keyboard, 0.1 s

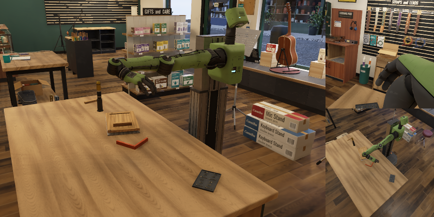R -55 395 1311, 60 80 1, 52 -38 -76, 49, tips 15 15 125, 24 79 125, 6 79 125, -10 40 66. Base. Camera 750, 0 34 94, 100 -1 0

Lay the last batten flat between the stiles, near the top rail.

> x1 B -22 0 0.0
